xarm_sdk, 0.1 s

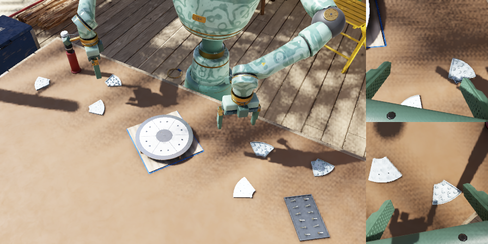R 441 -319 132, 0 0 -100, -65 -76 0, 110. L 437 313 137, -1 0 -100, -63 77 0, 110. Base. Camera 1171 527 976, -57 -34 -75, -50 86 0
right.set_servo_cartesian([440.7, -319.5, 131.8, 180.0, -0.2, -40.2])
right.set_gripper_position(850)
left.set_servo_cartesian([437.4, 313.1, 136.8, 179.9, -0.3, -140.8])
left.set_gripper_position(850)
base.move(0.0, 0.0, 0.0)

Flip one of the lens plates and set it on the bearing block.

right.set_servo_cartesian([440.7, -319.6, 131.8, 180.0, -0.2, -40.2])
left.set_servo_cartesian([439.0, 320.9, 131.4, 179.9, -0.3, -139.8])
base.move(0.0, -0.1, 0.0)
